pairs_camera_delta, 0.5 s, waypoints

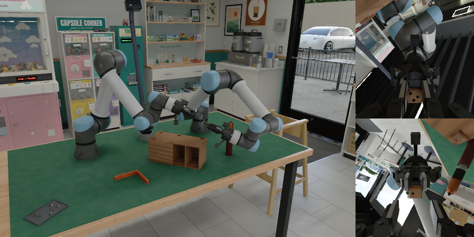R 114 -12 1551, 91 40 -11, 5 17 98, 45. L 158 36 1542, -91 -39 10, -4 -17 -99, 20. Camera 758, 0 -95 -32

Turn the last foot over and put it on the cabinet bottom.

R: position x=+4 y=+3 z=+0 grip=-17 | L: position x=+0 y=+0 z=+0 grip=-6
